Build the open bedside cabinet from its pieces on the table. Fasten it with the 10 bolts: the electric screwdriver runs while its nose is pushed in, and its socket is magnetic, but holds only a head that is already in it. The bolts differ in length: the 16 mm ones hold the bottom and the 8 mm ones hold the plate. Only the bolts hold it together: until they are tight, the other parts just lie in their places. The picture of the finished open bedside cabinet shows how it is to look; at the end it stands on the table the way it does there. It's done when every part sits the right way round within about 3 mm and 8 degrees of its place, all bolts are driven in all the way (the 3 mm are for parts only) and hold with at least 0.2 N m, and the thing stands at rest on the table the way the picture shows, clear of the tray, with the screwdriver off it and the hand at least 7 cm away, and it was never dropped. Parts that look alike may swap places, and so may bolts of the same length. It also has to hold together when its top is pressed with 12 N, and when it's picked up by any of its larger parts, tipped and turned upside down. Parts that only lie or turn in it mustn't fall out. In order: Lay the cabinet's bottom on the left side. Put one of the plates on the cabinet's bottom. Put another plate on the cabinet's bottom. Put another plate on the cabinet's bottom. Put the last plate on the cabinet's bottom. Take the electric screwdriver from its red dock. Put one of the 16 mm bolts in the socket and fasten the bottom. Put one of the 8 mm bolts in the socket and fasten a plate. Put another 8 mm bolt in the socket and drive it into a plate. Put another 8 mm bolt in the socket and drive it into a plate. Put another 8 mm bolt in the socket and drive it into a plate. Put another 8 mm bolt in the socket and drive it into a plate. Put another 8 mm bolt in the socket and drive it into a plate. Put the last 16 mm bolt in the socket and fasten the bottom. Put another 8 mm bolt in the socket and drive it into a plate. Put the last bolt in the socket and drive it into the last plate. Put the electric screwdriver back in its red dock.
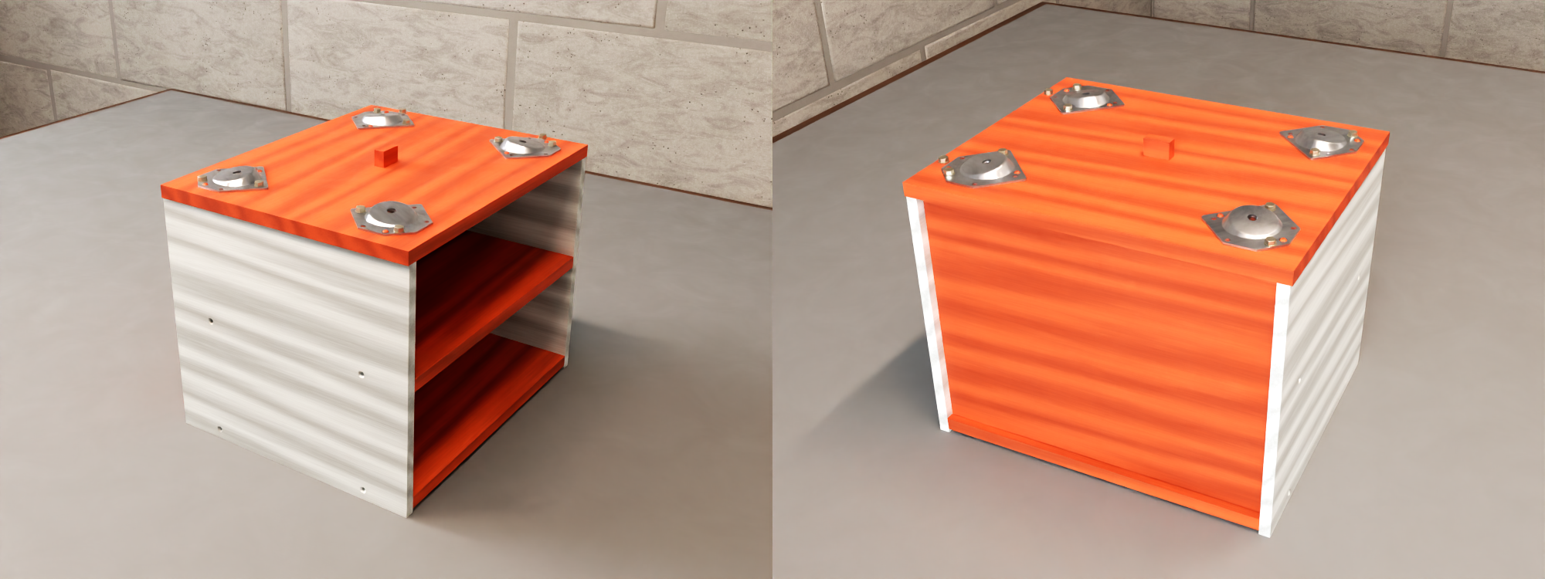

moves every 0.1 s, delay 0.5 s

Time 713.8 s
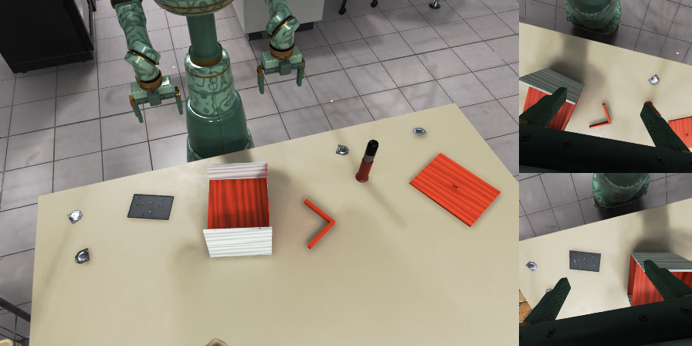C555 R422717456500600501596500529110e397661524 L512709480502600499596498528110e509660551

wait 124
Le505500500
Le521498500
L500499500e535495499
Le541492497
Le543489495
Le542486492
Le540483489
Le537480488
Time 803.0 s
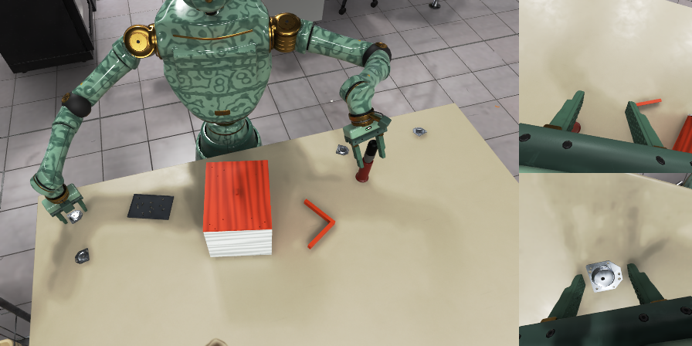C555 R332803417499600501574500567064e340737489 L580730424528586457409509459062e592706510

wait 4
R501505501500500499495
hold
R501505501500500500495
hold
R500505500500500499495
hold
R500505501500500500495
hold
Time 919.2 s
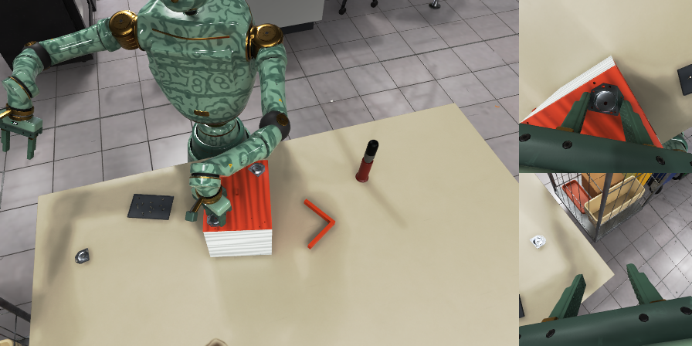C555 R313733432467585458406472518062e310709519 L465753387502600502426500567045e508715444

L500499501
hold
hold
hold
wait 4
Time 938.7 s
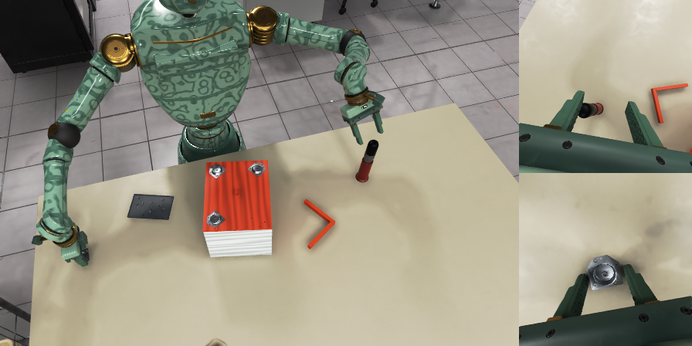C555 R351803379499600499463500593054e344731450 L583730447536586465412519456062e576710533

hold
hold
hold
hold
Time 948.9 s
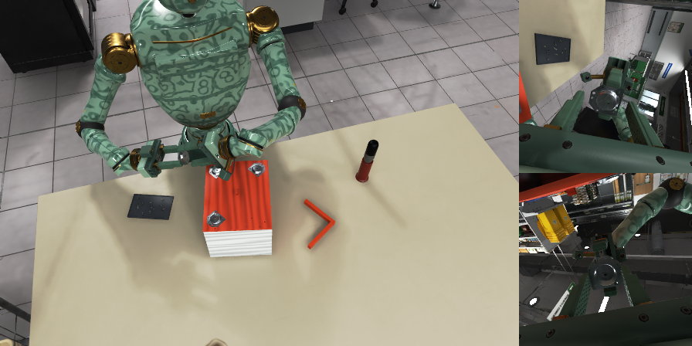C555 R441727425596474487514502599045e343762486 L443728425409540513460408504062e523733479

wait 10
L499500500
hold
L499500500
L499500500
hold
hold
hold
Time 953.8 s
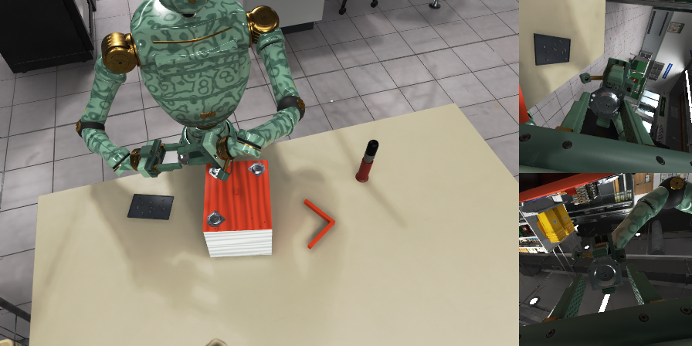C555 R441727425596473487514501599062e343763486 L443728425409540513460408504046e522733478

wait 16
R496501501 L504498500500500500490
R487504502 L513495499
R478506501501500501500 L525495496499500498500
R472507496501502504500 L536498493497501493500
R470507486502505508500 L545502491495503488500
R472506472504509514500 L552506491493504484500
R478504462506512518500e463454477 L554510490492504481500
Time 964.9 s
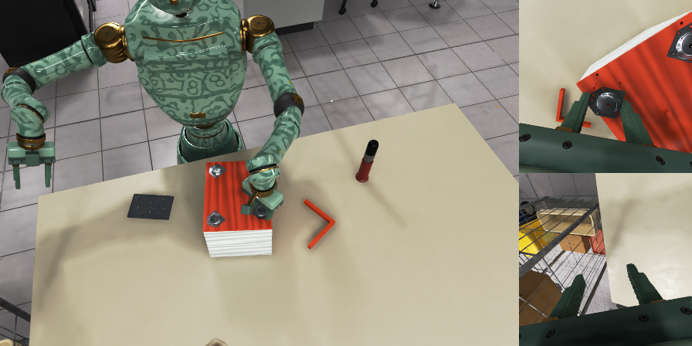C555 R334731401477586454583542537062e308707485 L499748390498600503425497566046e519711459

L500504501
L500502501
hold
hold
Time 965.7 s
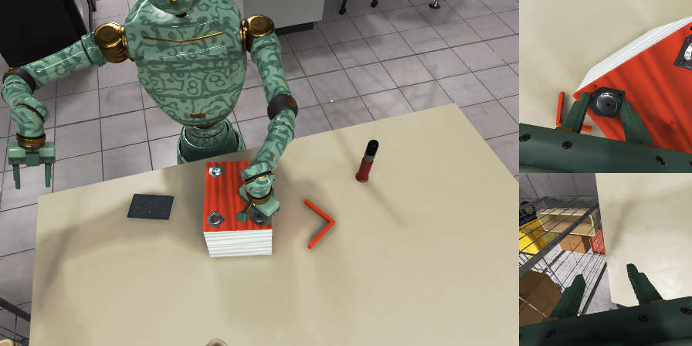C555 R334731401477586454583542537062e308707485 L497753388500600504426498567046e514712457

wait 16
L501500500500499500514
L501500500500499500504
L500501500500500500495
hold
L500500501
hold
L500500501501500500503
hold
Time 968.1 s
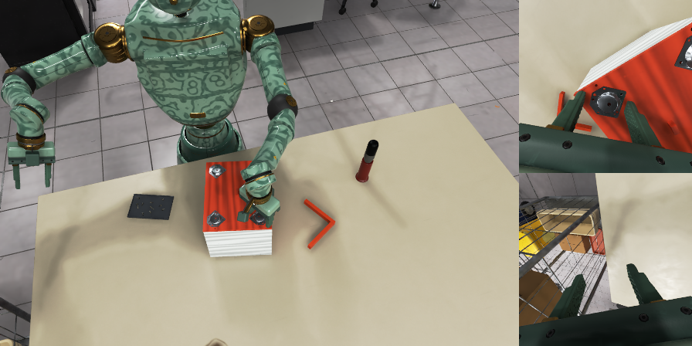C555 R334731401477586454583542537062e308707485 L497753388500600504425498567050e514712457

hold
hold
hold
hold
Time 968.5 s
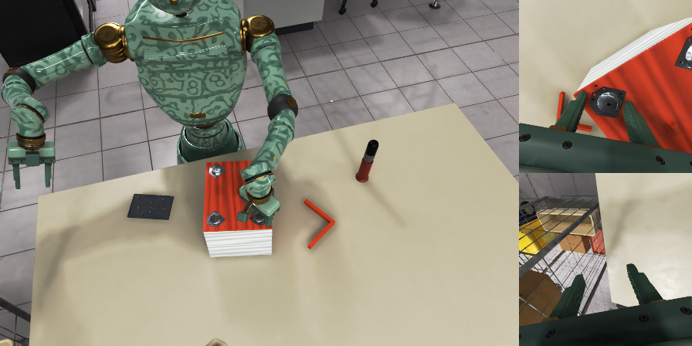C555 R334731401477586454583542537062e308707485 L497753388501600504426498567058e514712457

hold
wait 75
L500499501
L501490501
L504480503500499500512
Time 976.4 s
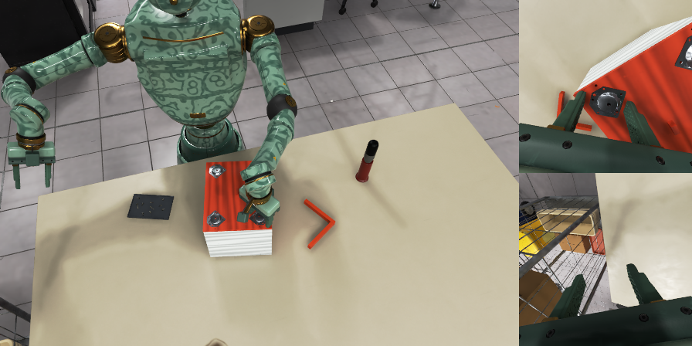C555 R334731401477586454583542537062e308707485 L497753388501600504426498567058e514712457

L514475509499491501500
L525477515499481502500
L535485519499471503500
L540493521499464504500
L540499521499461504500
L537500521500460504500
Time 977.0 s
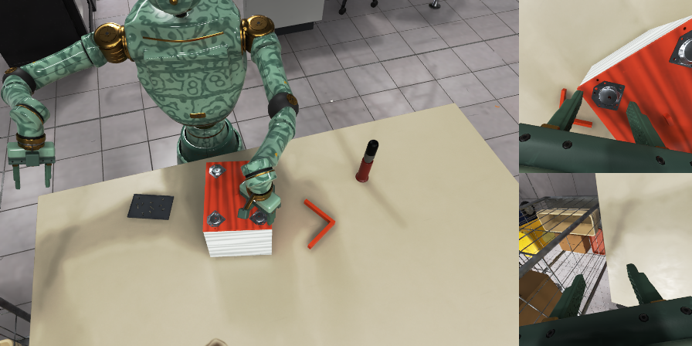C555 R334732401477586454583542537062e308707485 L500746389500600503422498563070e518710458

L534500521501460505500
L533500520501460506500
L533500520501460506500
L532500519502461506500
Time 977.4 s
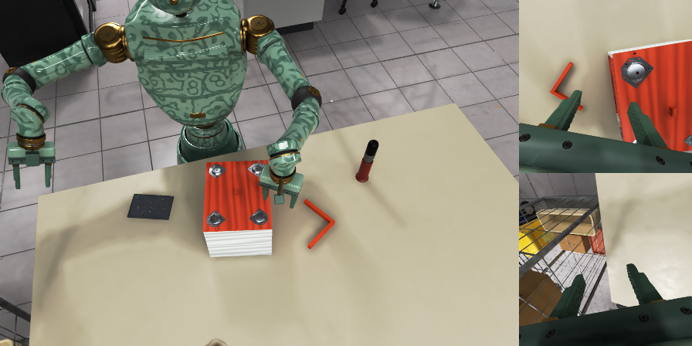C555 R334731401477586454583542537062e308707485 L516742398495600499402495519070e537710467

L530500517503461507500
L530499516503461507500
L531498517503462507500
L531497519504462507500
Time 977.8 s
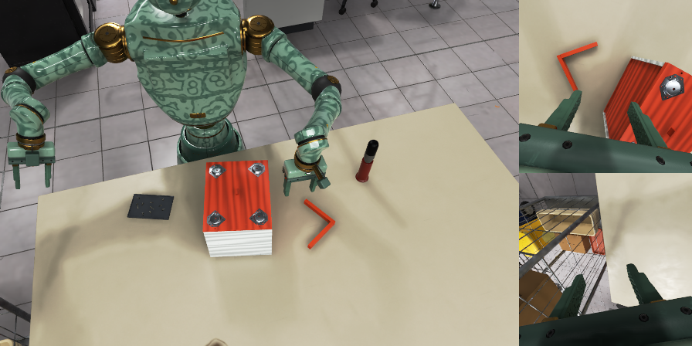C555 R334731401477586454583542537062e308707485 L531743407488599494409487460070e552710478

L533498521505461508500
L533499521505462508500
L535499521505462508500
L535499520505463509500
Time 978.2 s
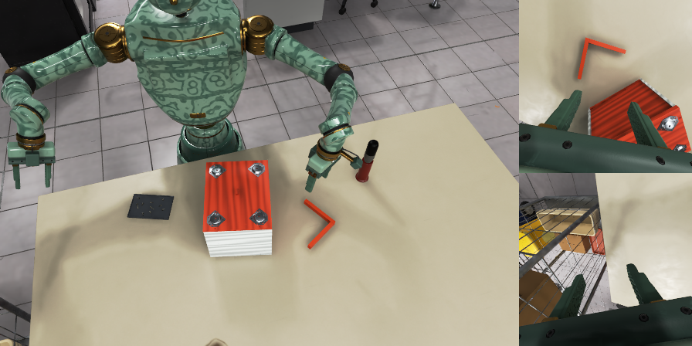C555 R334731401477586454583542537062e308707485 L544742415483598489448482417070e561708490

L536499520506465509500
L536499520506467508500
L530499518505475506500
L521500514503484504500
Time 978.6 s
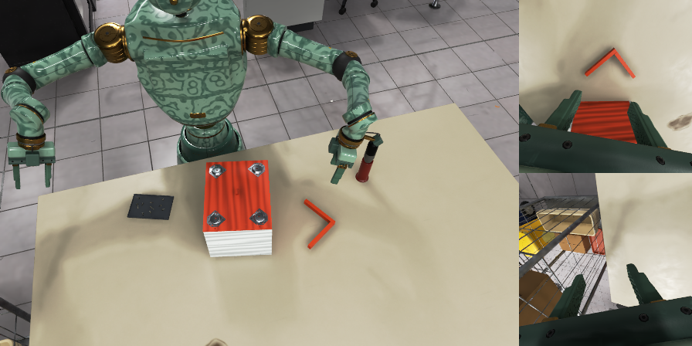C555 R334731401477586454583542537062e308707485 L558742425478596485505485401070e568705502

L511500508502492503500
L504499503501497501500
hold
hold
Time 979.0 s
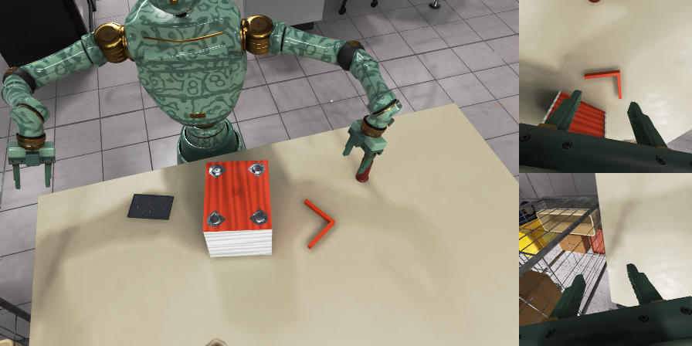C555 R334731401477586454583542537062e308707485 L573742433475595481551496414070e571704511

hold
hold
B500500507
B501501522
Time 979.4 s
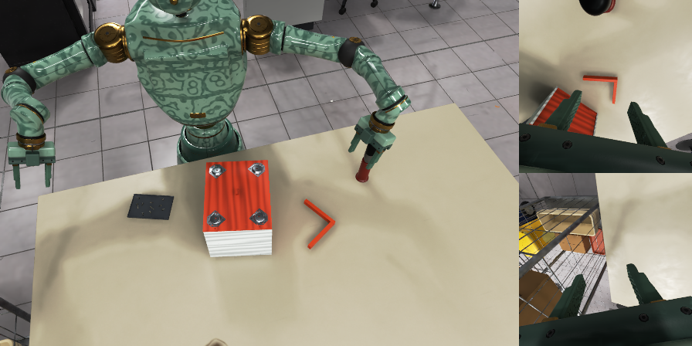C555 R334731401477586454583542537062e308707485 L575742436474595480558499418070e572703513

B502501539
B503501551
B503501555
B502501550
B501501536
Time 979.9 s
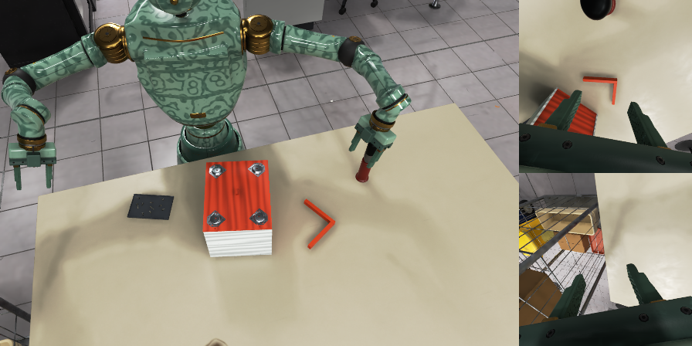C555 R338732398478586453582542539062e310707481 L578742439475595480560499420070e573703517

B501501518
hold
hold
hold
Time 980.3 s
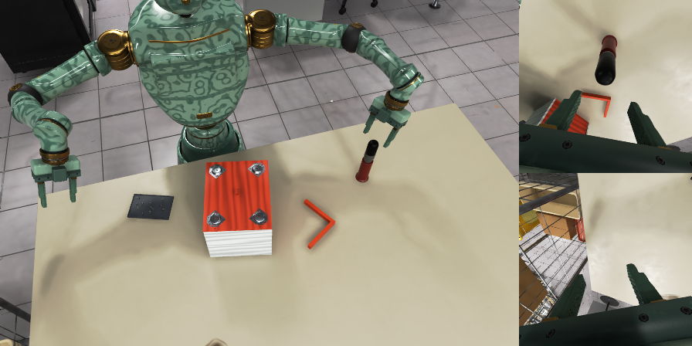C555 R363731384485586450575542551062e322707462 L594742462478595476571499430070e576703537

hold
hold
hold
hold
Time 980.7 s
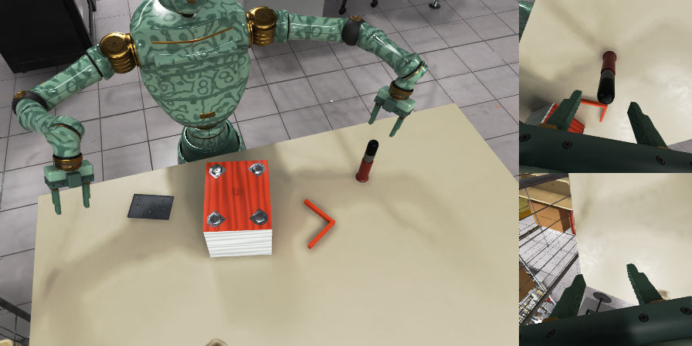C555 R368732382487586450573542553062e325707458 L597742466479595476574499432070e577703542

hold
hold
hold
hold
hold
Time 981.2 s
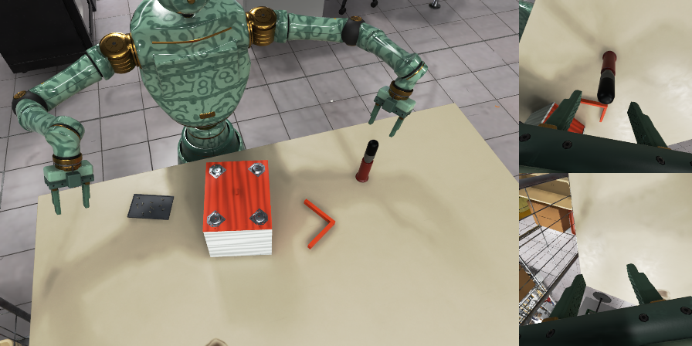C555 R368731382487586450573542553062e325707458 L597742466479595476573499432070e577703541

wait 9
L499503499
L497511496
L496520493
L495525492500501500500
L495526492
L494524494
L494522495
L494520496
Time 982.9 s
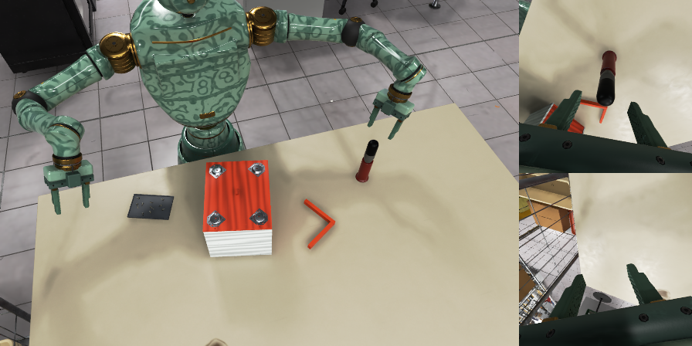C555 R368731382487586450573542553062e325707458 L596747465479595476573499432070e577705540

L495519495
L496518495
L496517495
L495517496
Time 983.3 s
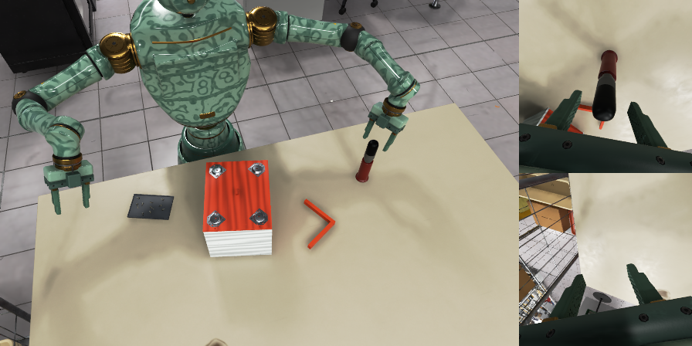C555 R368731382487586450573542553062e325707458 L594757462479595476573499431070e576708539

L496513497
L498507499
hold
hold
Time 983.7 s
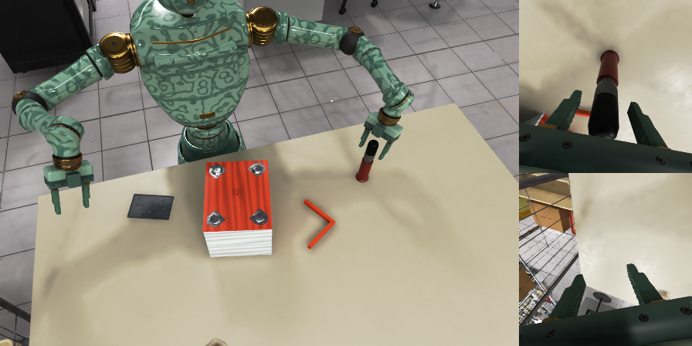C555 R368731382487586450573542553062e325707458 L592765459479595476573499431070e576711537

hold
hold
L500499500500500500495
hold
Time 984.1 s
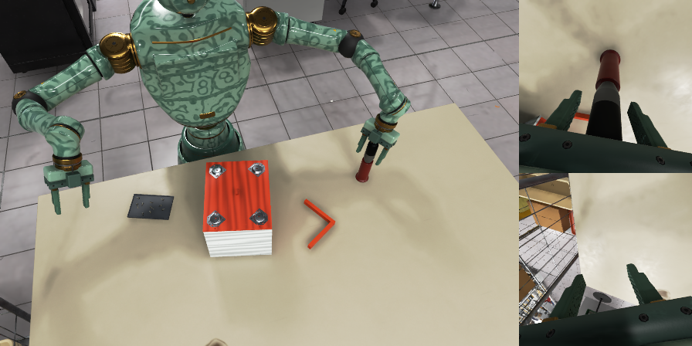C555 R368731382487586450573542553062e325707458 L591769458479595476573499432070e576712536

L500499501500500500495
hold
L500500501500500500495
hold
L499499500500500500495
L499499500
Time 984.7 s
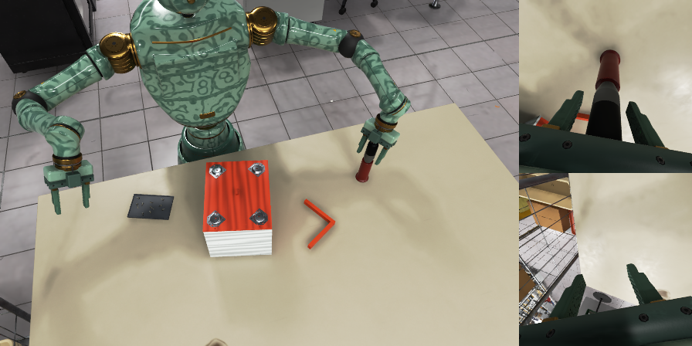C555 R368731382487586450573542553062e325707458 L591769458479595476573499432059e576712536

L500499500500500500495
hold
L500500500500500500495
hold
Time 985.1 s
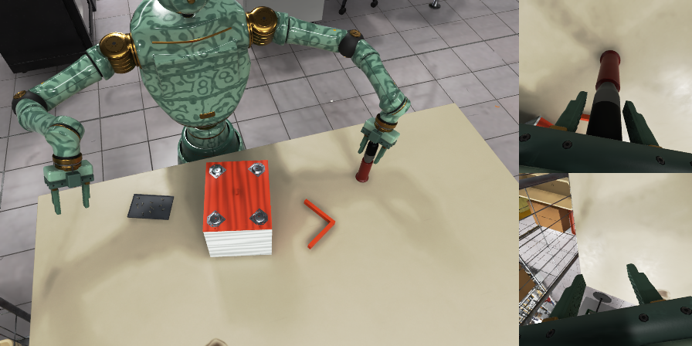C555 R368731382487586450573542553062e325707458 L591769459479595476573499432049e576712536

L500500501500500500495
hold
L500499501500500500495
hold
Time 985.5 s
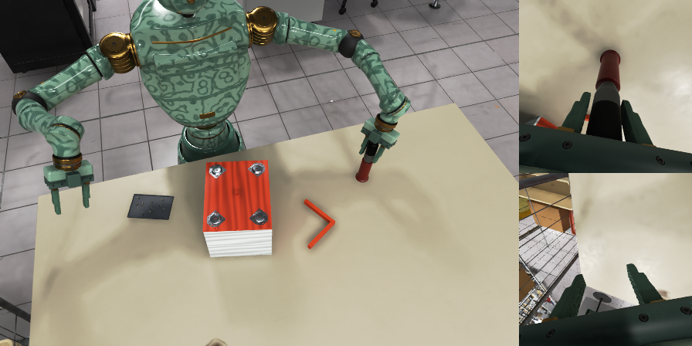C555 R368731382487586450573542553062e325707458 L591769458479595476573499432039e576712536

hold
hold
hold
hold
hold
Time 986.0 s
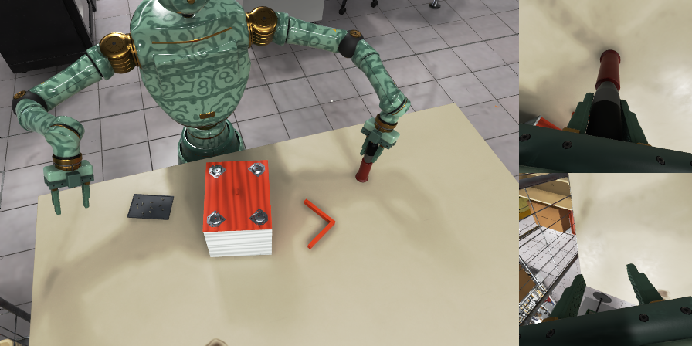C555 R368731382487586450573542553062e325707458 L591769458479595476573499432036e576712536

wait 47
L500495501500500500490
L499486500
L499473500
L499462500
L499456501
L499453501
L499452500499501501500
L498451499499501503500
L495453498498502505500
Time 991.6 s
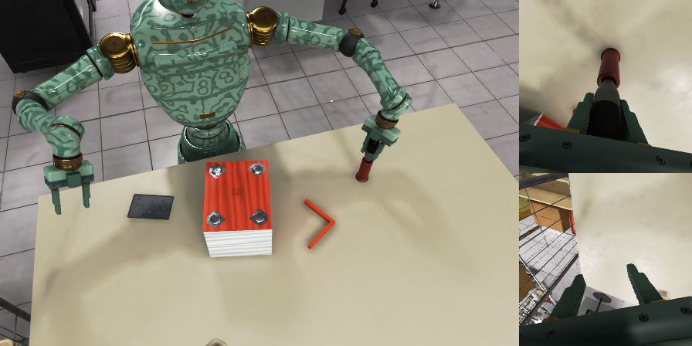C555 R368731382487586450573542553062e325707458 L591762458479595476573499432036e576710537

L486455496497503507500
L473463495497503509500
L458477494496504511500
L449488495496504512500e501499508
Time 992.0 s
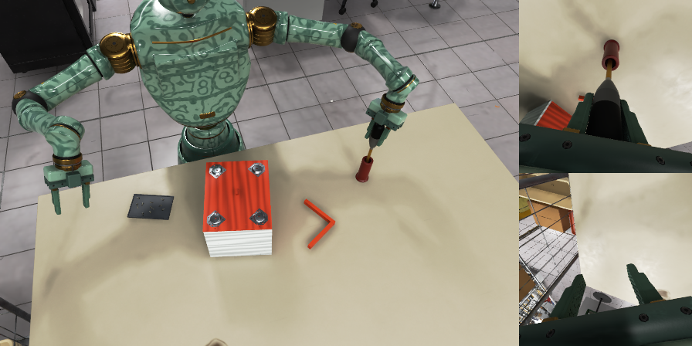C555 R368731382487586450573542553062e325707458 L590742459478594475573499431036e576704535

L446493496495504513500
L447494496495505513500
L448494495495505513500
L447494495495505513500
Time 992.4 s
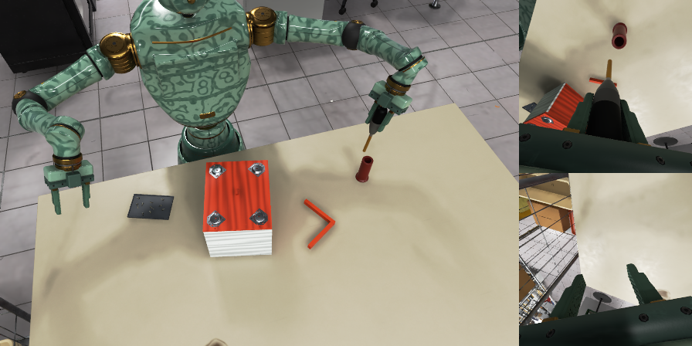C555 R368731382487586450573542553062e325707458 L583726457467590472570504429036e576701534

L445493496494504514500
L444492498494504514500
L444491498494504513500
L443492496495504513500
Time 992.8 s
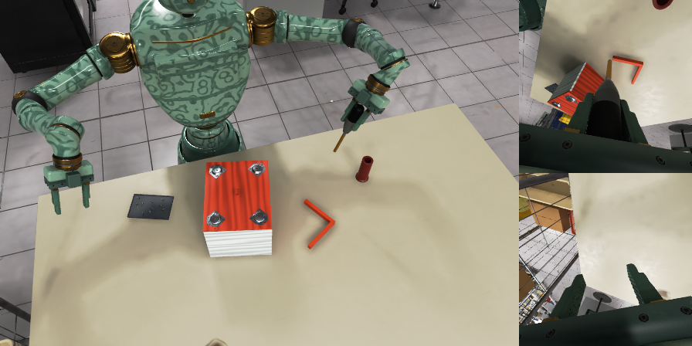C555 R368731382487586450573542553062e325707458 L561724454450581469564510424036e577702537

L443494494495504512500e498507490
L443496494495503511500
L446494496495503510500
L455493498496502509500
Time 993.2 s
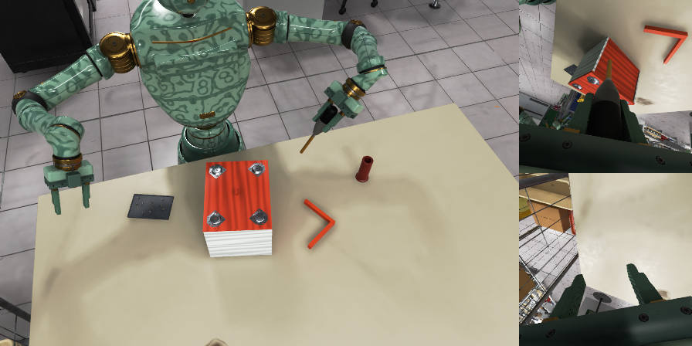C555 R368731382487586450573542553062e325707458 L538721452434567466557515419036e576705537

L466494498497501507500
L478495499498501504500
L490497500
L497498500
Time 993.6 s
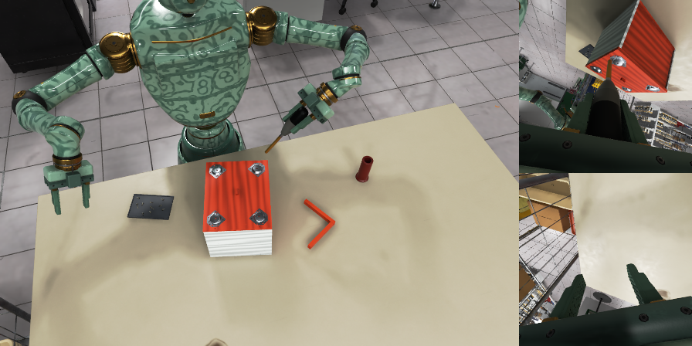C555 R368731382487586450573542553062e325707458 L514720449423553466550517415036e575709532

L499499501500500501500
hold
hold
hold
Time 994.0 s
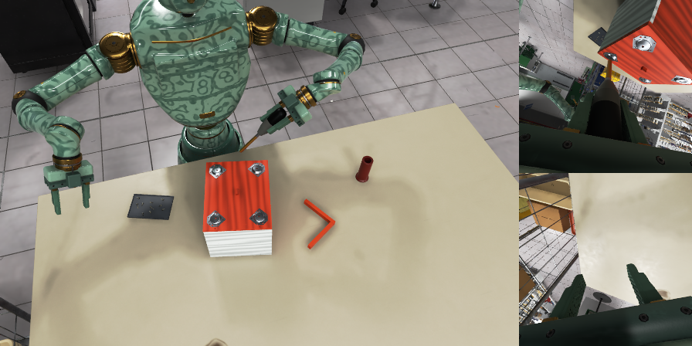C555 R368731382487586450573542553062e325707458 L501718448418546465547518413036e574711528

B500499498
B500496486
B500492469
B500488453
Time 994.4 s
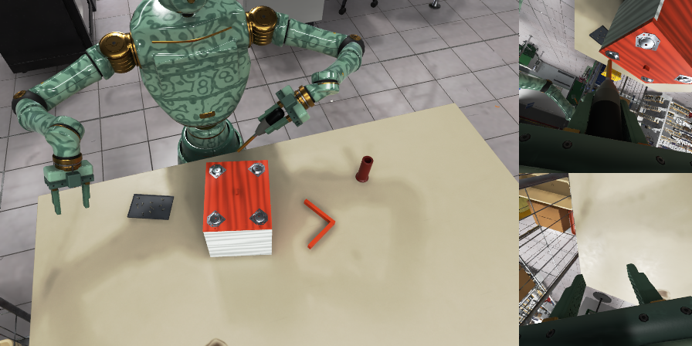C555 R368731382487586450573542553062e325707458 L501718448418545465546518413036e574711528

B500486445
B499486446
B499488456
B500493473
hold
